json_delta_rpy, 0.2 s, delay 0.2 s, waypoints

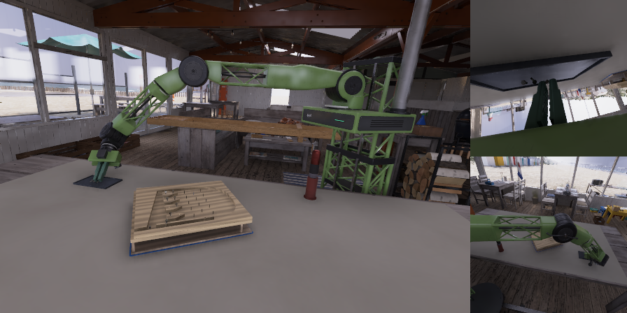R 1128 -75 12, 20 74 -64, -97 26 0, 6. Base. Camera 903 908 379, -32 -91 -26, -95 32 5

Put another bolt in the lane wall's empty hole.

{"arm": {"position": {"x": -10.0, "y": 13.2, "z": 36.4}, "rotation": {"roll": -1.4, "pitch": -4.3, "yaw": 4.6}, "grip": 0.00}, "base": {"forward": 0.6, "left": -0.4, "turn_left": 0.0}}
